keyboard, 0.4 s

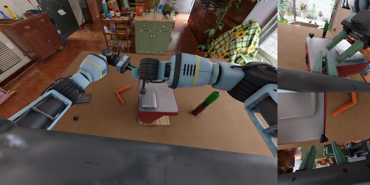R 14 363 406, -11 72 69, -99 0 -15, 42. L -1 364 445, 91 21 -35, -36 0 -93, 8. Base. Camera 604, 0 79 61, 100 0 0

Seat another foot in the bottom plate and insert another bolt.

L> d2 f7 x2
